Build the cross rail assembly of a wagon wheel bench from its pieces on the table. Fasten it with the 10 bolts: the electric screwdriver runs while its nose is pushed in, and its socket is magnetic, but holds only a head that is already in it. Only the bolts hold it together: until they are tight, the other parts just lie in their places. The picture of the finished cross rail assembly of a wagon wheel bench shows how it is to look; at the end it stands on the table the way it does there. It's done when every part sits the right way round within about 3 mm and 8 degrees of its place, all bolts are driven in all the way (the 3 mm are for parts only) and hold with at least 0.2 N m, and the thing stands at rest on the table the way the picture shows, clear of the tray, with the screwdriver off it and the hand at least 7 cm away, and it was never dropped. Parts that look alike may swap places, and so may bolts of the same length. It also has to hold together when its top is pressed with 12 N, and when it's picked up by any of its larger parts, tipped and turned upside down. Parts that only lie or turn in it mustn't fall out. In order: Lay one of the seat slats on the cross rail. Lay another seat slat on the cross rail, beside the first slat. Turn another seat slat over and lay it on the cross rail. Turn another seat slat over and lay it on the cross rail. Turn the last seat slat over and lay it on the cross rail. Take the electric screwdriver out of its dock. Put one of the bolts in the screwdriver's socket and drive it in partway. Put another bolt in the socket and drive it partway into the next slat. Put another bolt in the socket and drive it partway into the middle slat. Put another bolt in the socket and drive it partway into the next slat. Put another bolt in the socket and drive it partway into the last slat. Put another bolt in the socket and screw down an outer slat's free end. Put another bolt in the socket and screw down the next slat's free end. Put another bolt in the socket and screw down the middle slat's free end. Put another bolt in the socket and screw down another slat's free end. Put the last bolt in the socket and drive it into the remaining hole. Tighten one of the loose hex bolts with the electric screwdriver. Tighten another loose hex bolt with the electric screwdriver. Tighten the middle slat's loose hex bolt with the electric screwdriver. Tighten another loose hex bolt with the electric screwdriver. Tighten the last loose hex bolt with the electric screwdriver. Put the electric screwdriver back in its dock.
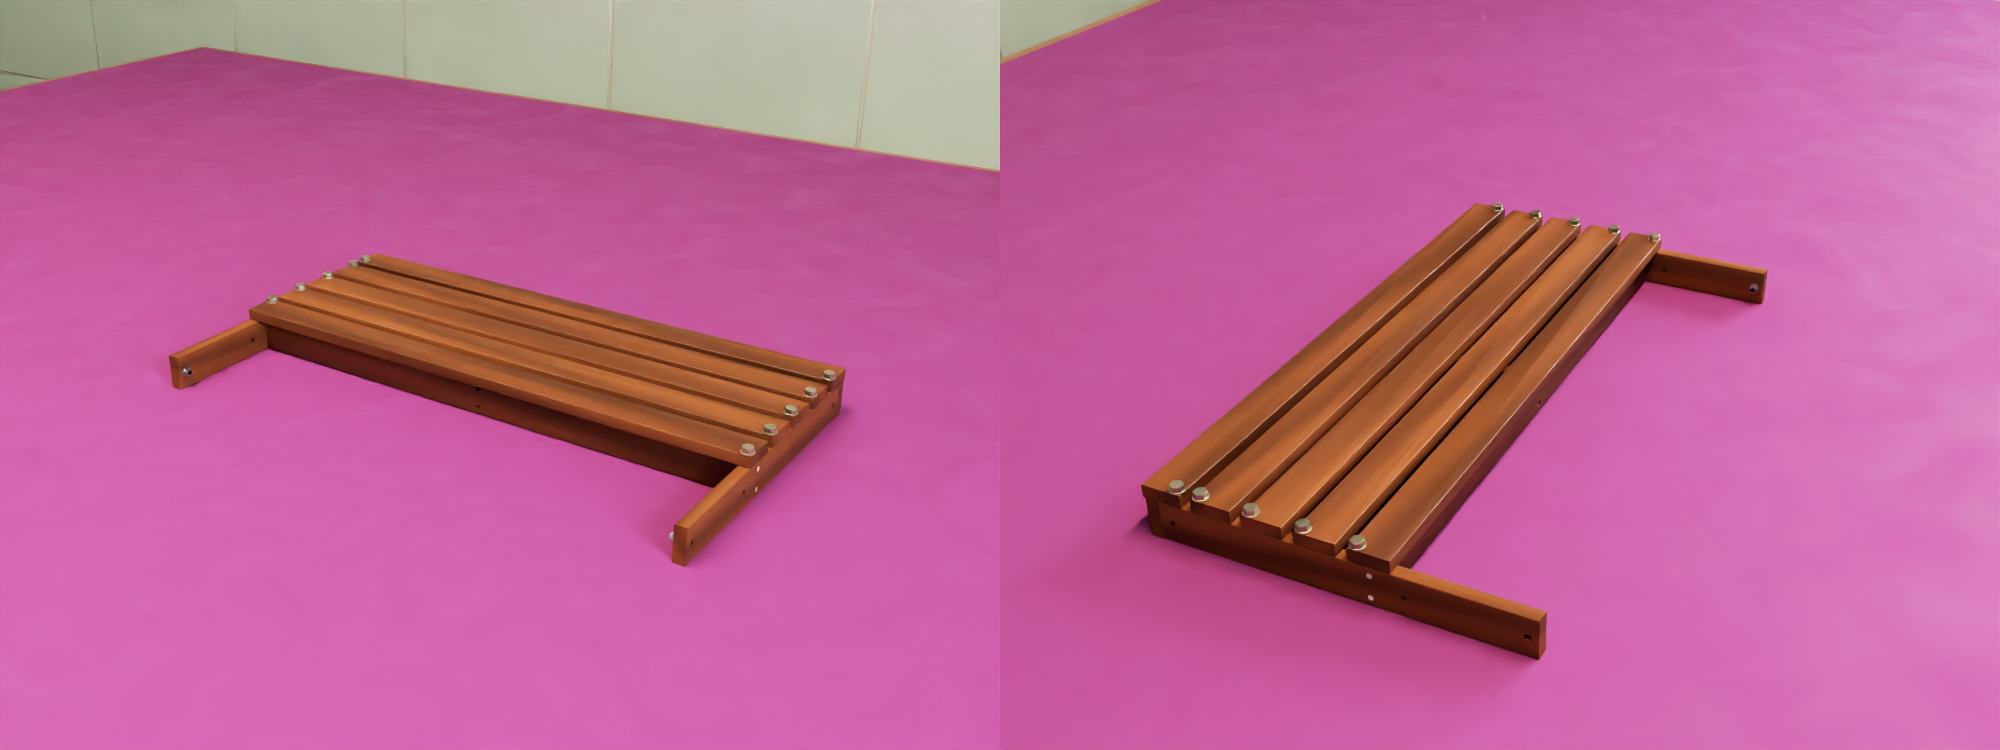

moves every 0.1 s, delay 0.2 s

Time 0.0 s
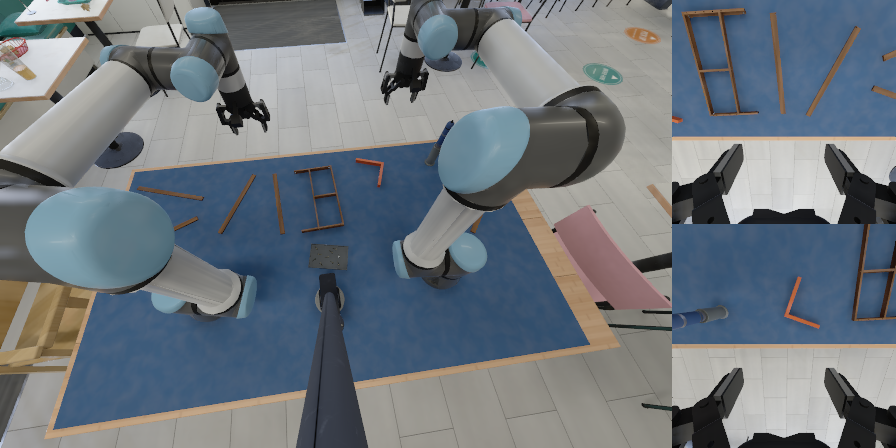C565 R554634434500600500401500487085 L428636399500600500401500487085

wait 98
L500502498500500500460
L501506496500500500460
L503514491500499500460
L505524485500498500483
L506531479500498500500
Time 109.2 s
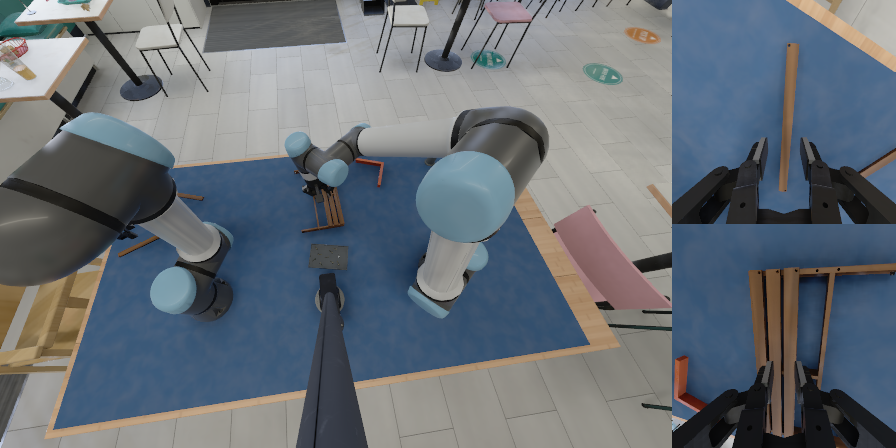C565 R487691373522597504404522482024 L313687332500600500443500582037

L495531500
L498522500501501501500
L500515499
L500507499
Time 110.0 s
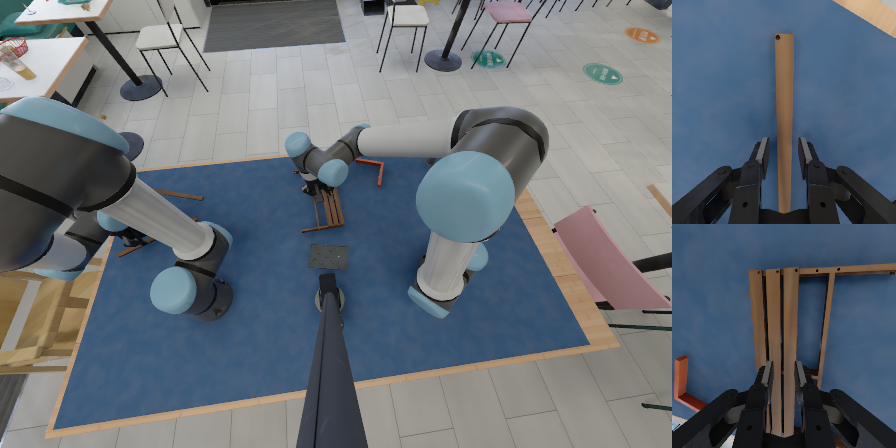C565 R487691373522597504404522482024 L311704332500600500447500585032

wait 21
L500502500
L500506501
L500509501
L500509500
L500506500
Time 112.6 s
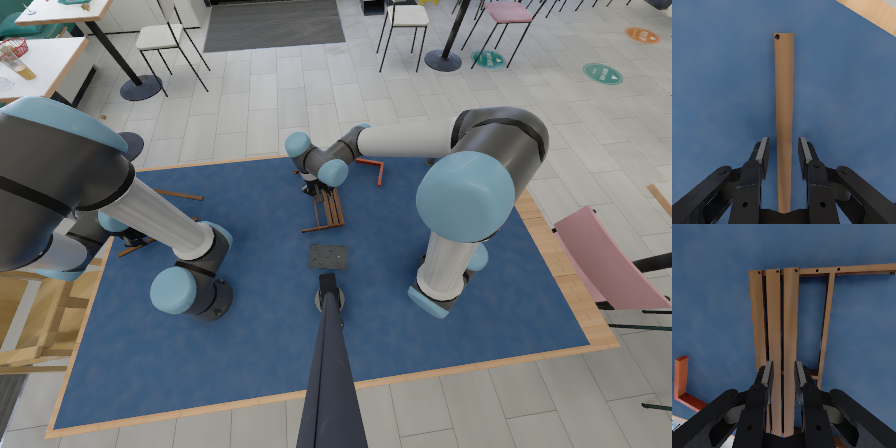C565 R487691373522597504404522482024 L311705332500600500447500585032

hold
hold
L500500500500500500476
hold
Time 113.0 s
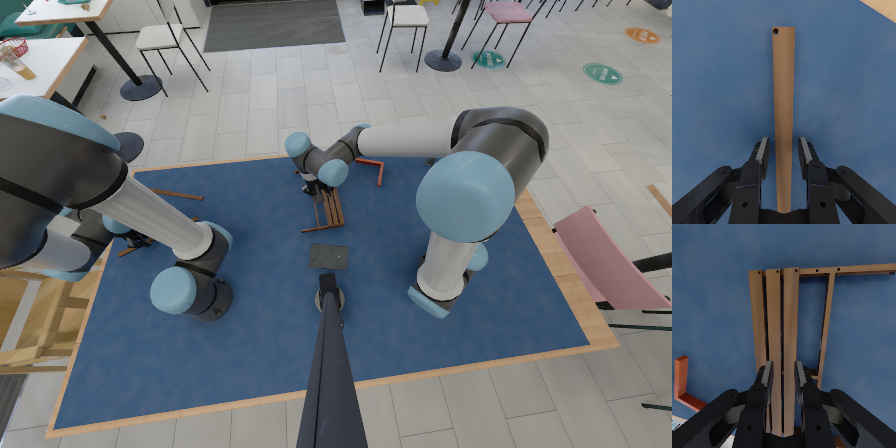C565 R487691373522597504404522482024 L311708332500600500447500585032

hold
hold
hold
hold
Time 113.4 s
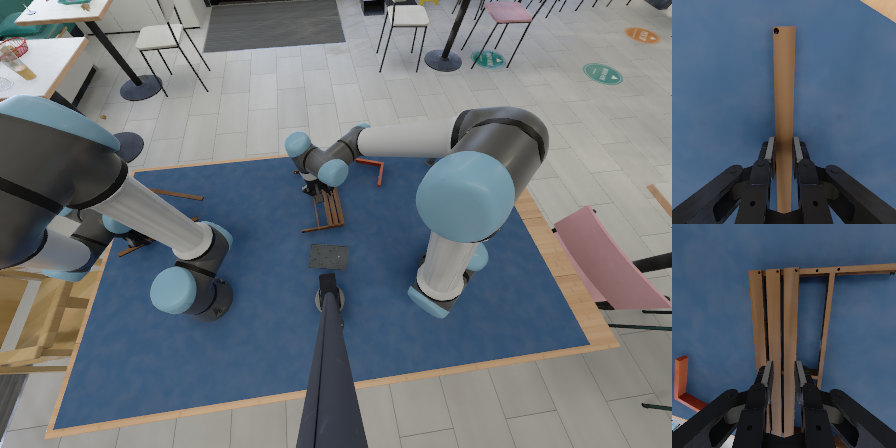C565 R487691373522597504404522482024 L311708332500600500447500585017

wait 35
R500500501500500500508 L500498500
R500498502499501502500 L500493500
R501495504497502504500 L501487500
R502491509494503508500 L503481502500500499500
R502488513492504510500 L507478506501501498500
R502486514490506512500 L513479511503501496500
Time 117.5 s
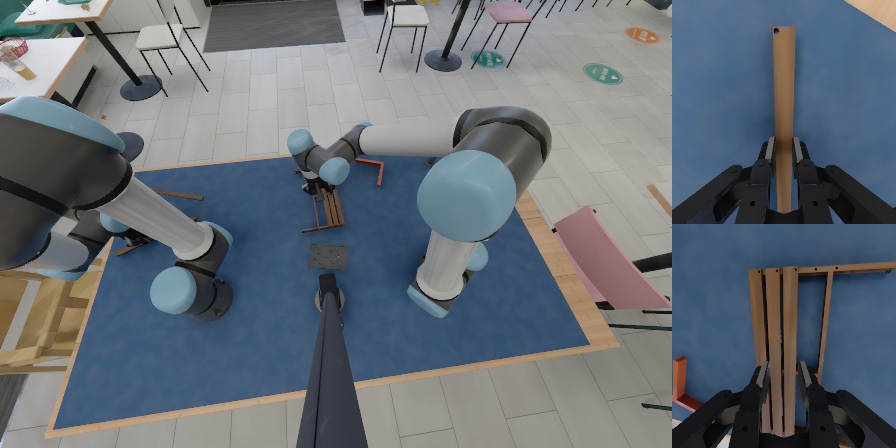C565 R487690375518598500403518483032 L311704332500600500447500585017

R502484515489506513500 L521481517504502494500
R503483516488506513500 L531486525506503492500
R503483517488506513500 L539489531508503490500
R503484517488506513500 L542489534509503490500
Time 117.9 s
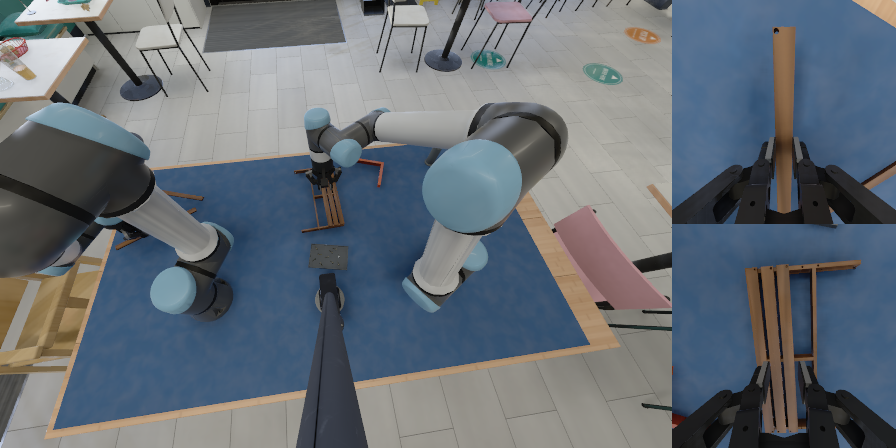C565 R488684381500599485400498490032 L318695338506600505450499586017

R502484516488506513500 L541489534510503489500
R502484516487506513500 L543489534510503489500
R502484516487506513500 L543490533511503489500
R503484517487506512500 L544490532511503489500
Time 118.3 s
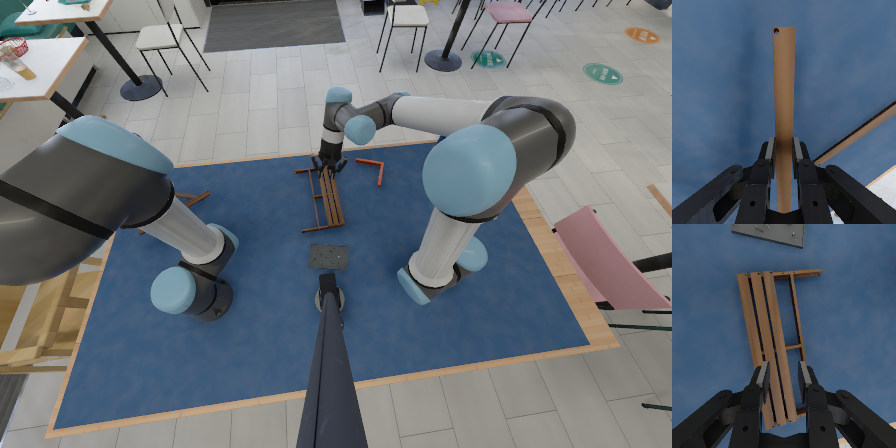C565 R489676388479593469402478502032 L336690352521596517453495588017

R503483517487506512500 L545491531511503489500
R503483517486505512500 L545490530511503489500
R503483517486505512500 L545490528511503489500
R503484517486505512500 L546489527511503490500
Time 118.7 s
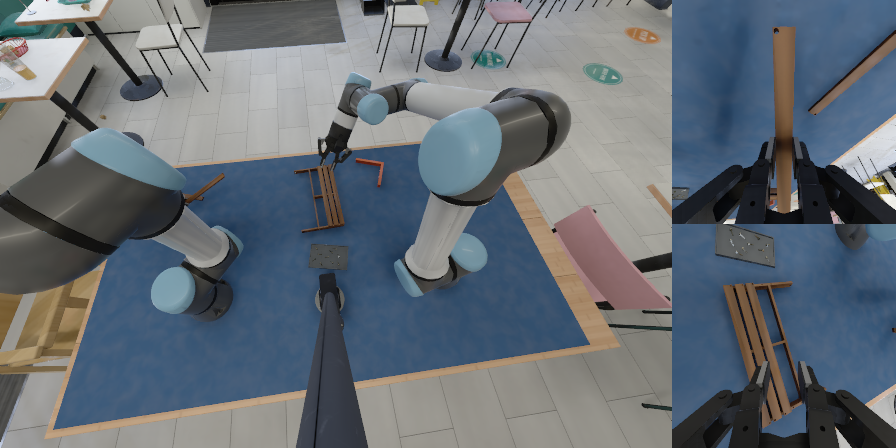C565 R490669395459580455409462516032 L356686366535589529456488589017

R503483517486505512500 L547489527511502490500
R503484517486504512500 L548489526511502490500
R503483517485504511500 L548489526511502490500
R503483516485504511500 L548489525512502490500
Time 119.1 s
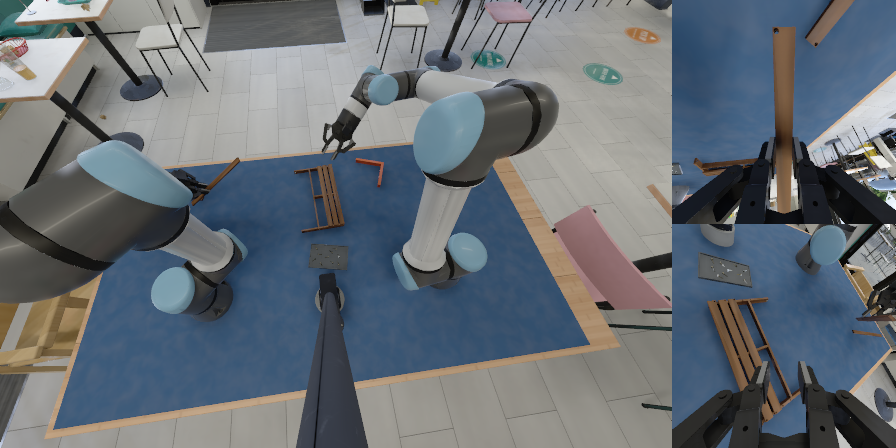C565 R491661403443561445418452531032 L376681378548578540457481589017

R503483517485504512500 L549490525512502490500
R503483517485503512500 L549490525512502490500
R503484516485502512500 L547490523512502490500
R502483516484502512500 L549489522512502489500
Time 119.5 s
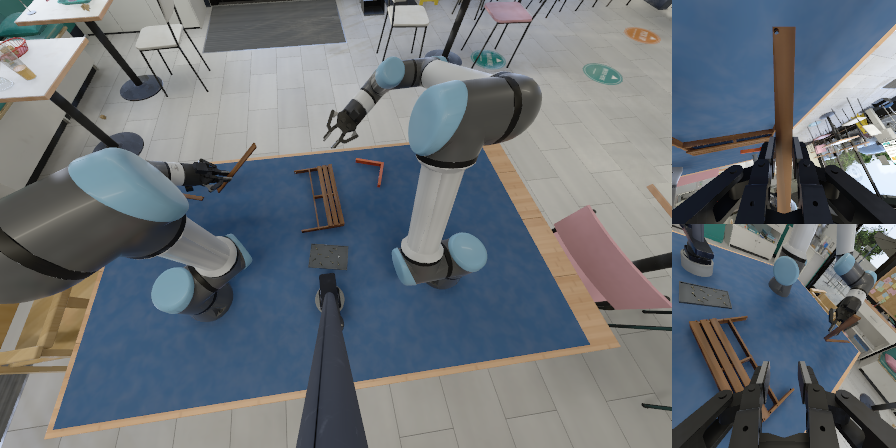C565 R493653410431538439429447547032 L397677389559564549458473587017

R499484513485502511500 L549489521512502490500
R496486509487502510500 L550489520513502490500
R493489504488501509500 L551489519513501489500
R488492496491500507500 L550489517513501489500
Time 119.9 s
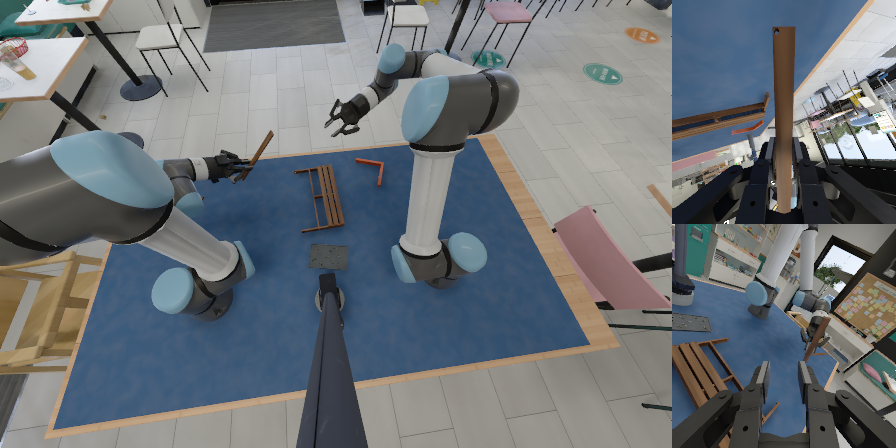C565 R493646417424514437440448561032 L418672399568548556456465583017

R485495491494500505500 L552490515513502489500
R487497491 L552490514513502489500
R491500493 L552490513513502489500
R495500495 L550490512513501489500
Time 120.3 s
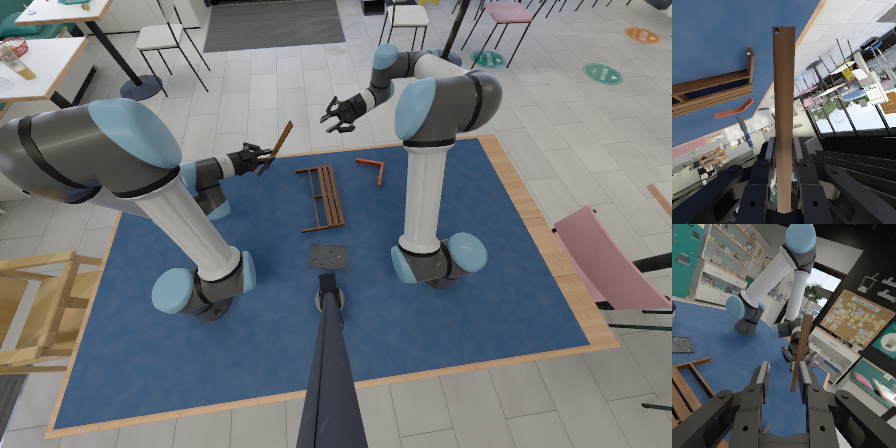C565 R488643415422501437445450567032 L441667406573529561452458577017

L547491511512501490500
L540493510510501492500
L532495509508500494500
L522496506506500495500
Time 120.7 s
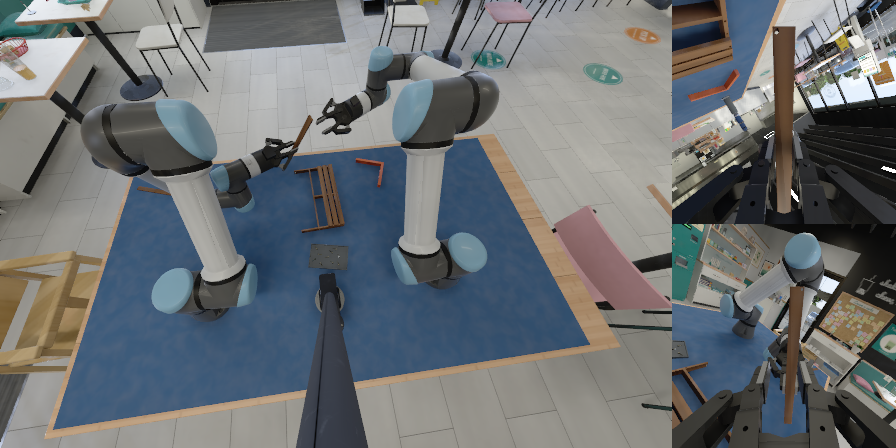C565 R486643414423500437445450567032 L461662412577509563448452570017

L513497503
L506499501
hold
hold
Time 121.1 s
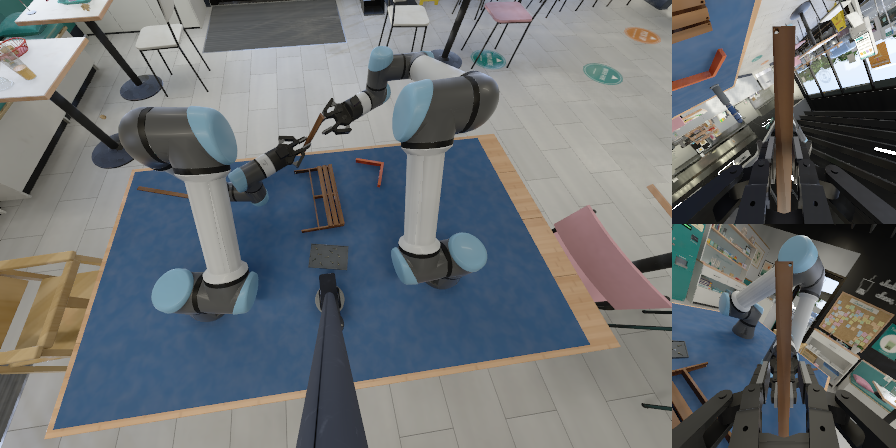C565 R486643414423500437445450567032 L470661414577500563445450567017

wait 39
R499500499
R496500497
R493500494499500500500
R492500492
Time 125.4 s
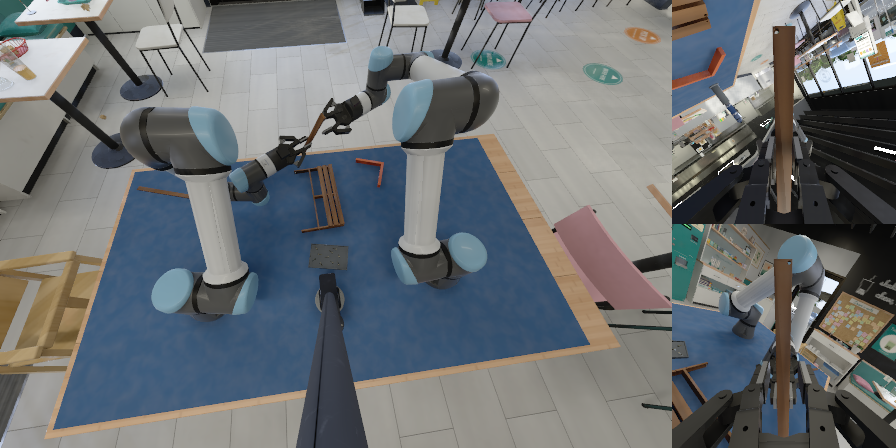C565 R486643413423500437445450567032 L470661414577500563445450567017

R492500492
R493500494
R495500496
hold
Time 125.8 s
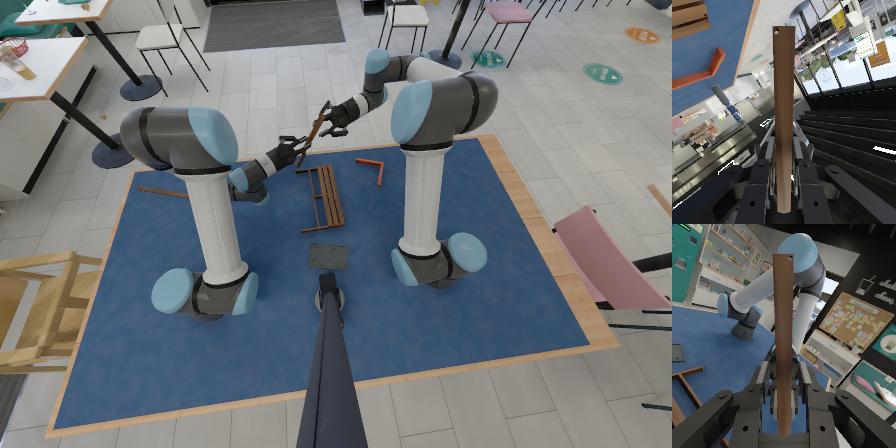C565 R482643410423499437445451567032 L470661414577500563445450567017

hold
R500500500500501500476
hold
hold
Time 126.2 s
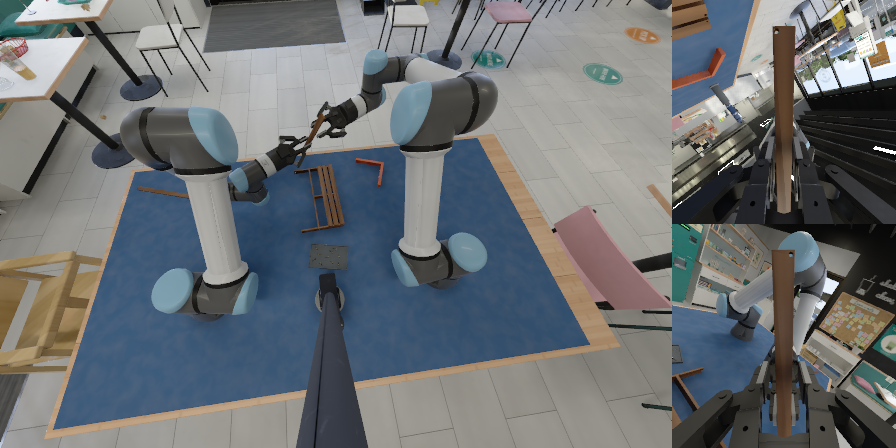C565 R481643410423499437445451568032 L470661414577500563445450567017

hold
L500500500501499500500
hold
hold
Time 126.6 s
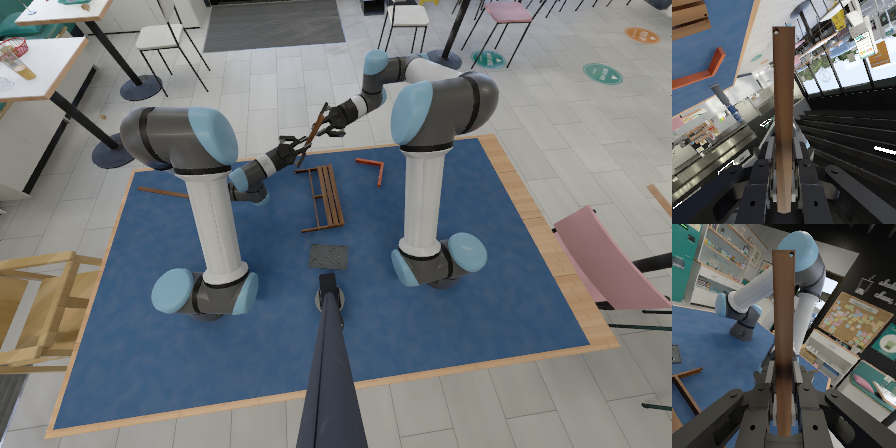C565 R481643410422499437446450568017 L470661414577500563445450567017

hold
hold
hold
L500500500500500500516
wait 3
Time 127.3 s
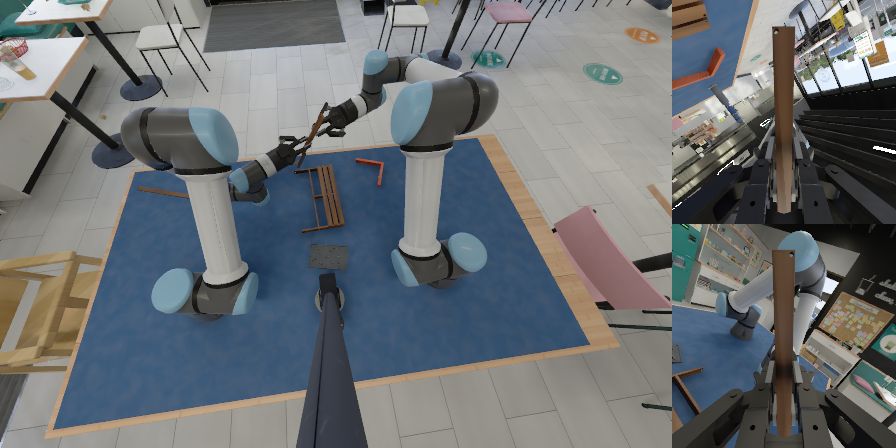C565 R481643410422499437446450568017 L470661414577500564445450567035

hold
L497500498
L492500494
L486500489
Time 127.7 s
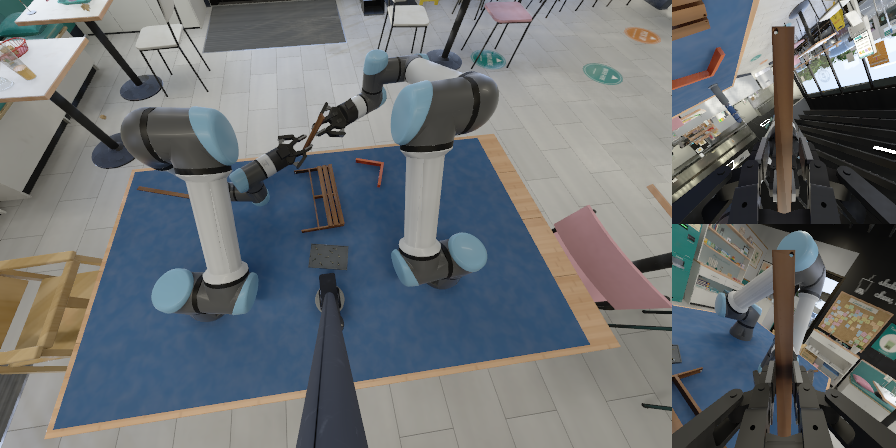C565 R481643410422499437446451568017 L469661413577500564445450567034

L481500485
L483500486
L489500491
L494500495
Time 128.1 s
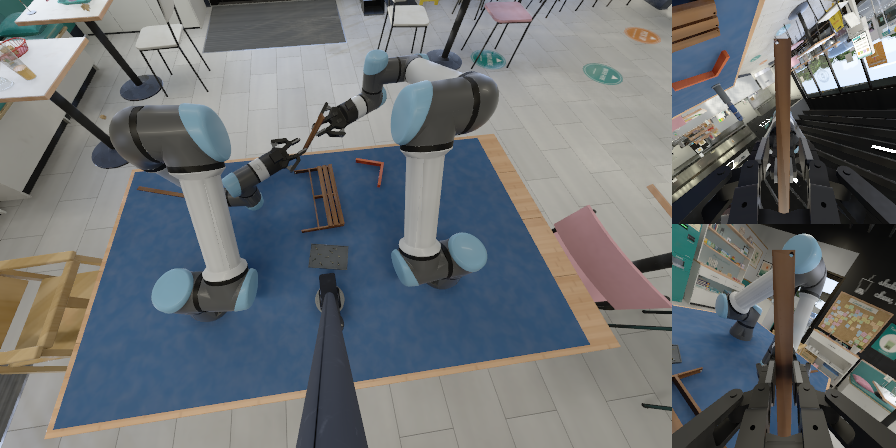C565 R481643410422499437446451568017 L463661408577500564445450567034

R500500500
hold
hold
hold
hold
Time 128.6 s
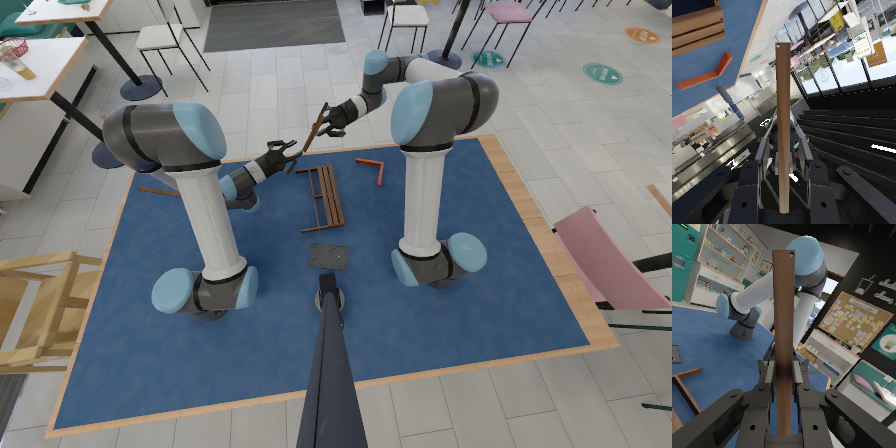C565 R481643410422499437446451568017 L461661407577500564445450567034

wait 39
R500501500500500499500 L499500500
R500502499502499498500 L493501501499500502500
R500504496504499497500 L485503502498500504500
R499508492508499494500 L473504504496500507500
R499512489512498491500 L462506505495500510500
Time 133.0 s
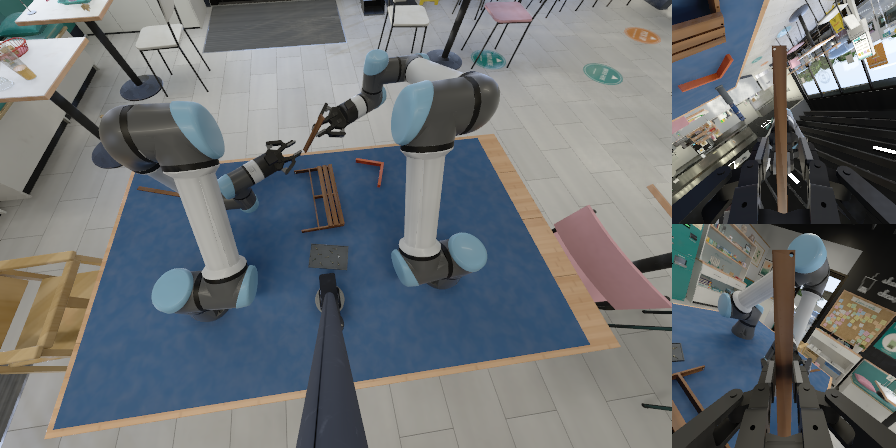C565 R482644409423503436444450566017 L458662407577503564446449567034

R499514488514498489500 L454507506494501513500
R499516487515498488500 L450507507493501514500
R498516486516498488500 L448508507492501515500
R499516487516498488500 L449509506492501515500
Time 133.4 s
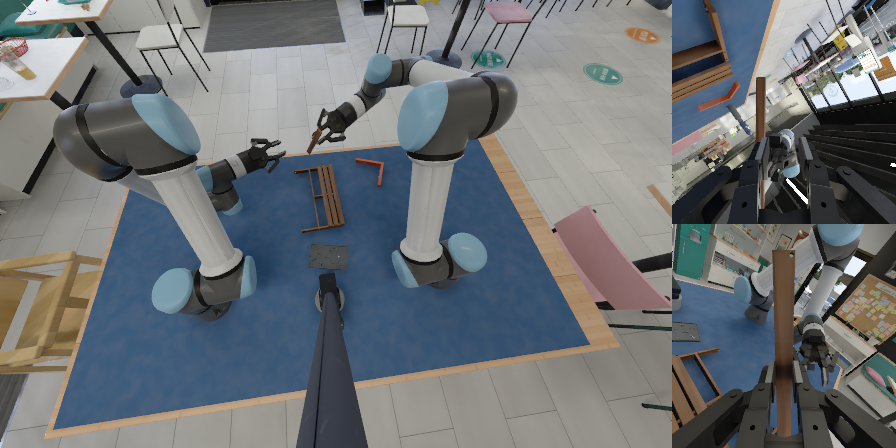C565 R481650404427525436434447554017 L439664410576521562456446572034

R500516487516497487500 L449508503492500515500
R500516486515496487500 L447507502492500516500
R499515486515496488500 L446508500491501516500
R499515486515496488500 L447508499491501516500
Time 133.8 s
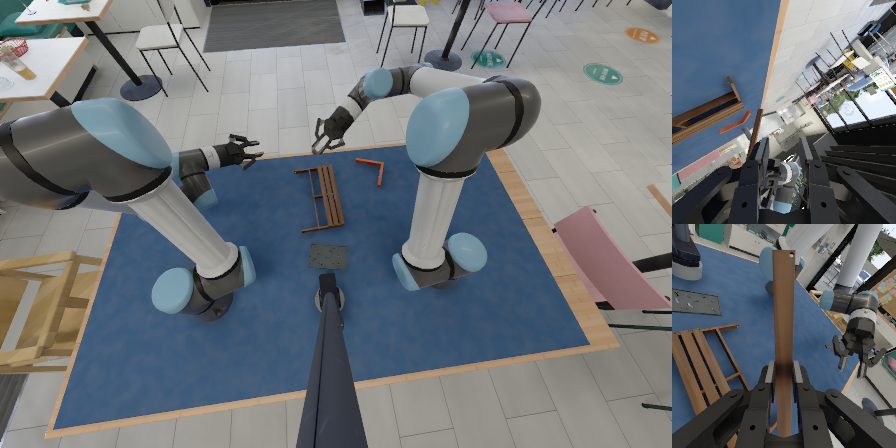C565 R481657398437550440423450539017 L416668412570541558468446578034

R500515486515496488500 L448507498491501516500
R500516487515496488500 L448507497491502516500
R500516487514495488500 L448508497491502516500
R500516487513494487500 L447508496491502516500
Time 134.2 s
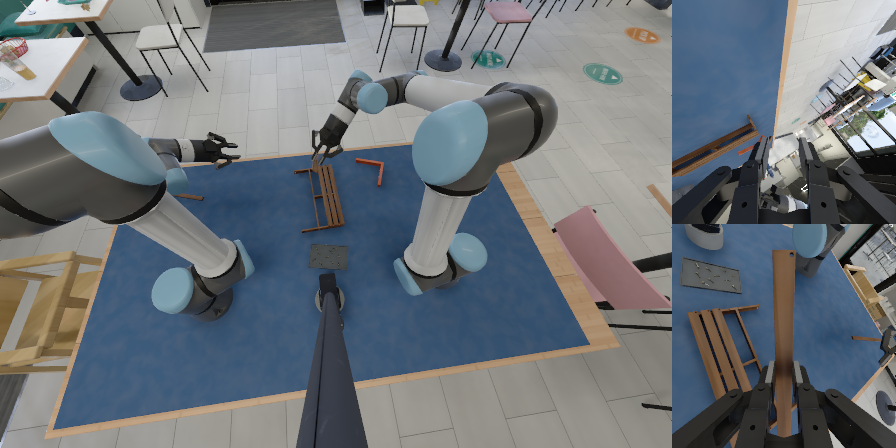C565 R480664392451572450413457524017 L393672411561561550481450585034

R500515487514494487500 L447508495491502515500
R500515487514495488500 L447508494492502515500
R500515488513495488500 L447509493492503515500
R500515487512494487500 L447508492491503514500
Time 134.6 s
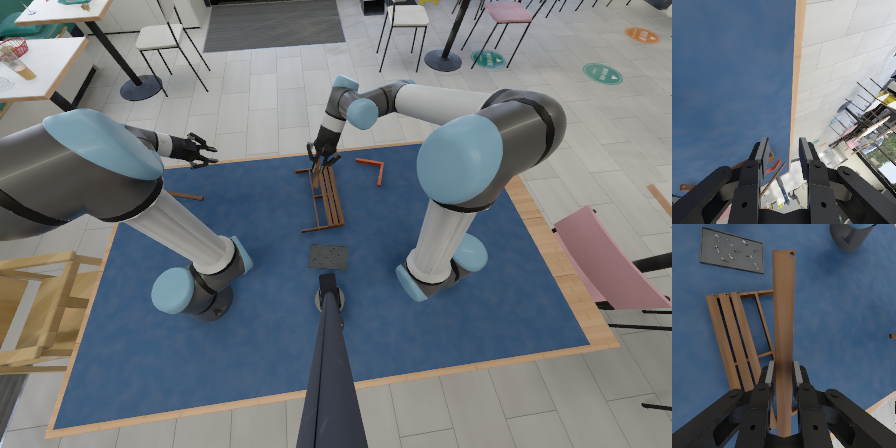C565 R480671387470588463405471509017 L370675409549578540494457590034

R500515487513493487500 L447508490491503514500
R500515487513494487500 L448508489491503515500
R500515487512494487500 L447508489491503515500
R500516487511494486500 L448508488491503514500
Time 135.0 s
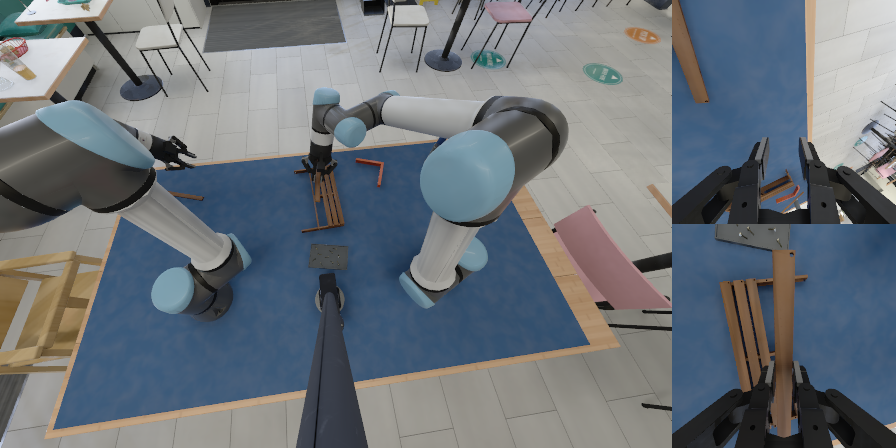C565 R481678381490597478401489496017 L347679404534590527506469595034

R500519487511494486500 L447508486490503514500
R499521487510494487500 L448507485490503513500
R499522489509494489500 L449507484491503513500
R500522491508495491500 L454507486492503513500
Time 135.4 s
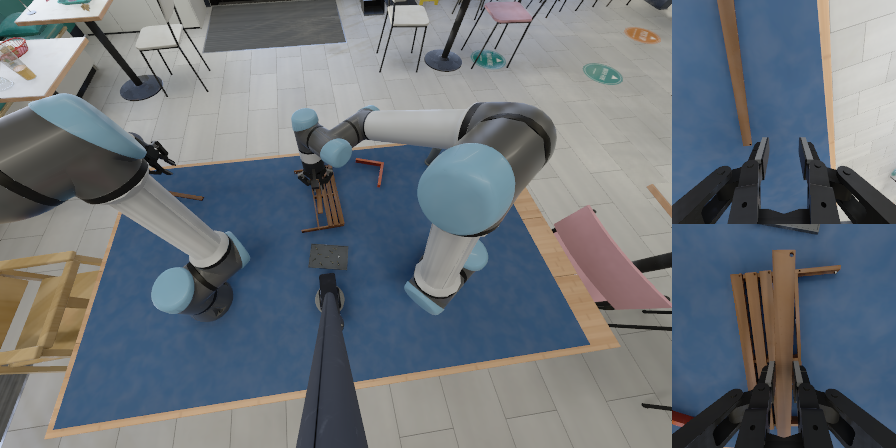C565 R480686376511599494401511487017 L324682397518598513516484597034

R501523494505497494500 L461505488492502511500
R501522496503499496500 L469504490493502509500
R500517498 L478503494496501507500
R500511499 L487502497498500504500
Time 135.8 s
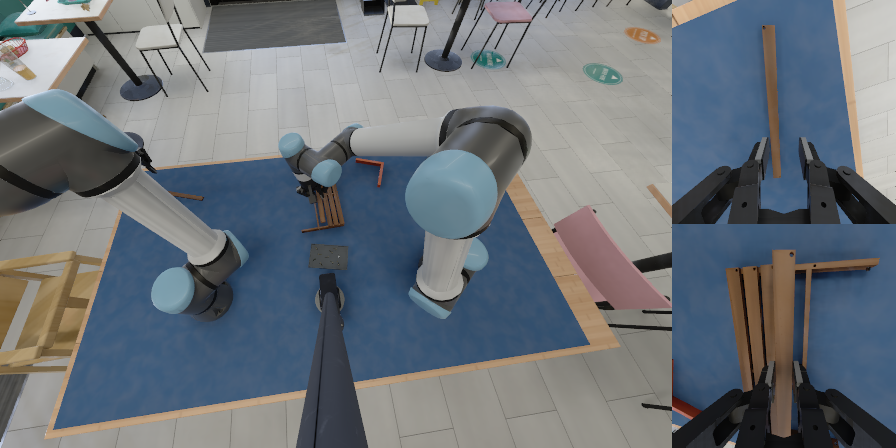C565 R481696373522598503404522484017 L308684391504600502521497598034

R500505500500499500500
R500502500
hold
hold
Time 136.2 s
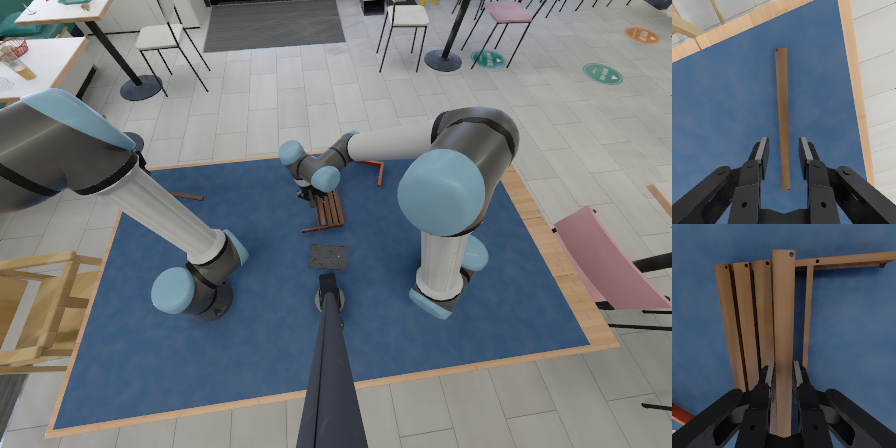C565 R481699373522597503404523483017 L304685390501600500521499598034

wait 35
R500501500
R500503500
R500504500
R501504500
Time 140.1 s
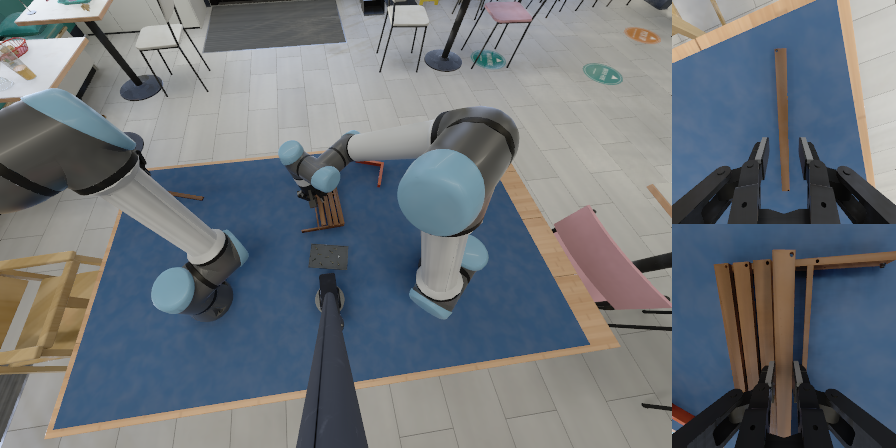C565 R481699373522597503404522483017 L304685390500600500521500598034

R501504500
R500504500
R500504500
R500504500
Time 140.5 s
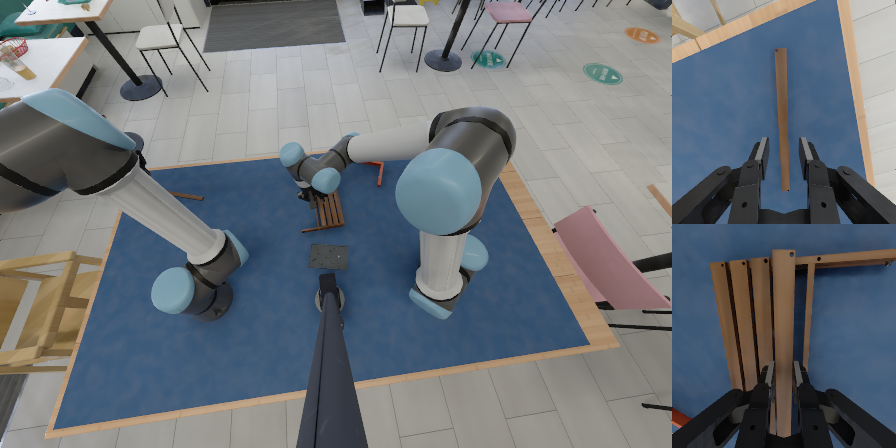C565 R481701373522597503404522483017 L304685390500600500521500598034

R500504500
R499504500
R500503499
R500500500500500500500
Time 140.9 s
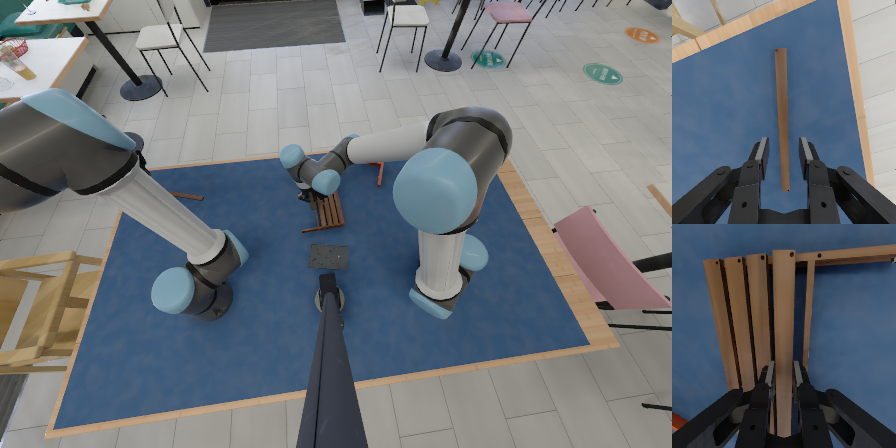C565 R481703373522597504404522483017 L304685390500600500521500598034

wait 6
R500500500500500500515
R500500499500500500506
hold
hold
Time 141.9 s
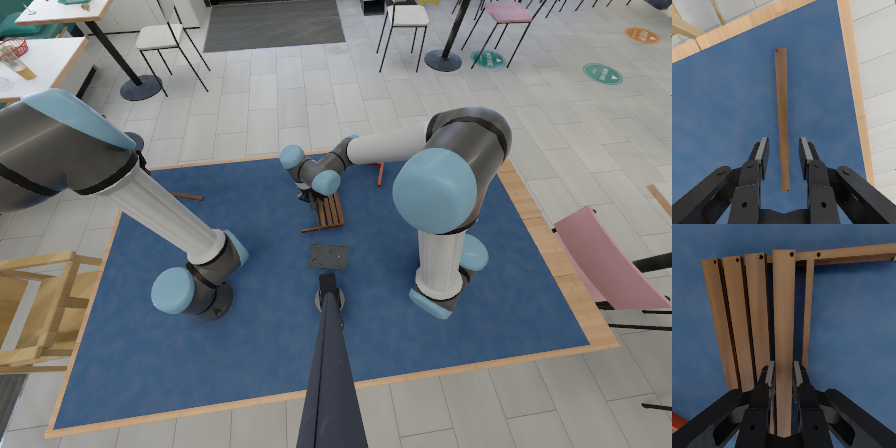C565 R481702373522597504404522483023 L304685390500600500521500598034

R500500500
R500495500
R500489500
R500481501
R500477500
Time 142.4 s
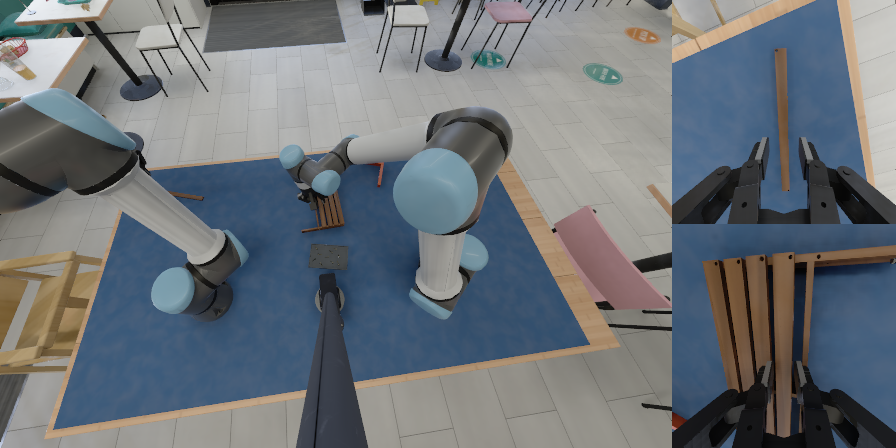C565 R481701372522597504404522483024 L304685390500600500521500598034

R500479500
R500487500
R500494500
hold
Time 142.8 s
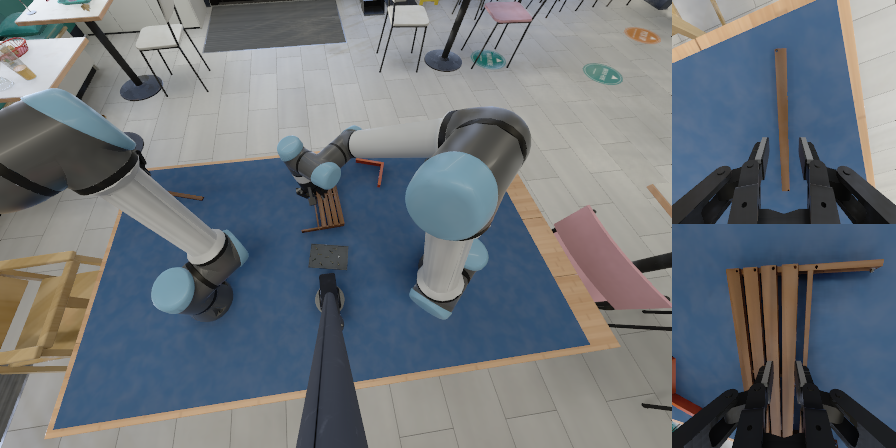C565 R481692372522597504404522483024 L304685390500600500521500598034

hold
hold
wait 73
L500501500500500500503
L499506500
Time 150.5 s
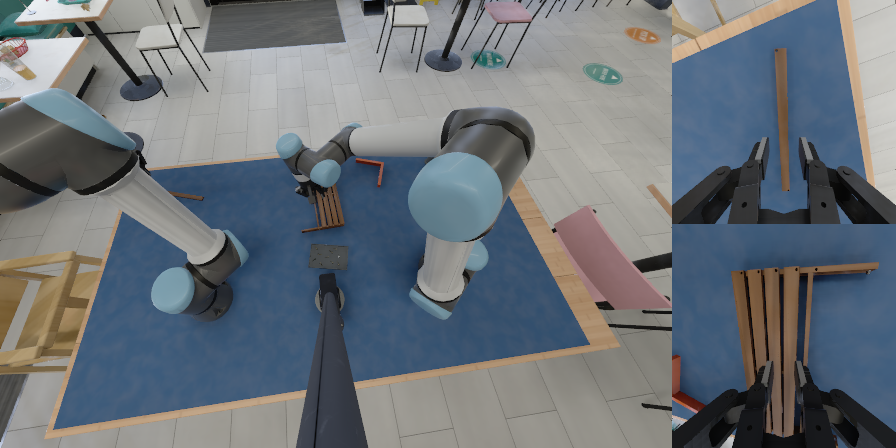C565 R481691372522597504404522483024 L304685390500600500521500598034

L499513499500499500494
L499524499500498500500
L499532499500498500500
L500533499
